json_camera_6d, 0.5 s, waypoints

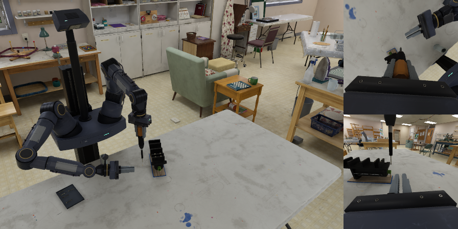R -217 301 1399, 97 2 23, 21 36 -91, 7. L -162 106 1337, -1 86 51, -93 -20 32, 28. Base. Camera 1081, 1 -87 -50
{"right": {"position": [-0.217, 0.301, 1.399], "rotation": [0.099, -0.931, -0.351, 0.210, 0.364, -0.907], "gripper": 0.007}, "left": {"position": [-0.162, 0.106, 1.337], "rotation": [-0.375, 0.467, -0.800, -0.927, -0.195, 0.321], "gripper": 0.028}, "base": [0.000, 0.000, 0.000]}

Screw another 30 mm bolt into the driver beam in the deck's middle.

{"right": {"position": [-0.269, 0.321, 1.390], "rotation": [0.126, -0.957, 0.261, 0.378, -0.197, -0.905], "gripper": 0.009}, "left": {"position": [-0.127, 0.049, 1.422], "rotation": [-0.864, 0.249, -0.437, -0.503, -0.436, 0.746], "gripper": 0.000}, "base": [0.000, 0.000, 0.000]}
